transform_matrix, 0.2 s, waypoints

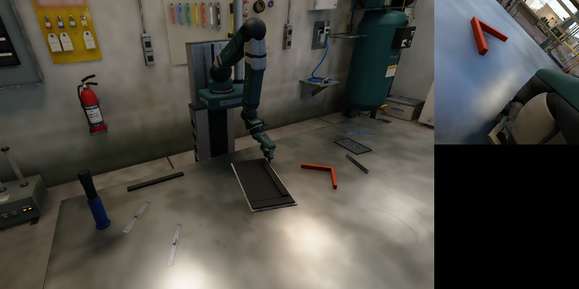R 456 39 13, 13 1 -99, 99 6 13, 0, tips 21 44 80, 17 49 125, 6 44 74. Base. Camera 1212 -543 600, -81 35 -47, 42 91 -5
matrix: -0.059 0.990 0.129 0.456 0.998 0.058 0.008 0.039 0.000 0.130 -0.992 0.013; gripper: 0.000; thumb: 0.021 0.044 0.080; index: 0.017 0.049 0.125; middle: 0.006 0.044 0.074
base: 0.000 0.000 0.000

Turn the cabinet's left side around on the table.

matrix: -0.042 0.992 0.120 0.453 0.999 0.042 0.006 0.032 0.001 0.120 -0.993 0.011; thumb: 0.021 0.044 0.081; index: 0.017 0.048 0.125
